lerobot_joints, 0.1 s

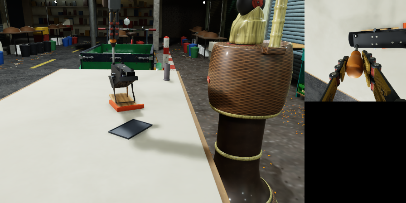R joints -11 28 15 85 -23 52 6, 687 43 331, 10 -30 -95, -32 89 -32, 36. Torso joints 306. Base. Camera 454 1289 400, 3 -95 -31, -100 -3 1
{"j1.pos": -11.3, "j2.pos": 27.5, "j3.pos": 14.7, "j4.pos": 85.1, "j5.pos": -23.0, "j6.pos": 52.2, "j7.pos": 5.9, "grip.pos": 27, "t1.pos": 306.0, "forward.pos": 0.0, "left.pos": 0.0, "turn_left.pos": 0.0}

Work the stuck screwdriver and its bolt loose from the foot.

{"j1.pos": -12.8, "j2.pos": 27.5, "j3.pos": 16.5, "j4.pos": 86.7, "j5.pos": -27.6, "j6.pos": 49.7, "j7.pos": 10.9, "grip.pos": 15, "t1.pos": 305.2, "forward.pos": 0.0, "left.pos": 0.0, "turn_left.pos": 0.0}
